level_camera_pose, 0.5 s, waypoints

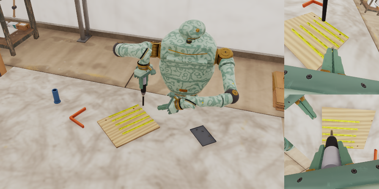R 9 944 1301, 0 100 0, -65 0 -76, 31. L 110 1114 1298, -80 49 34, 40 1 92, 2. Base. Camera 1240, 0 61 79, 100 0 0
R502736575500600500435500424031 L527778574420549534540501592002 B500500500

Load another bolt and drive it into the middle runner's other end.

R522728577500600500435500424021 L527778575420549534539501592000
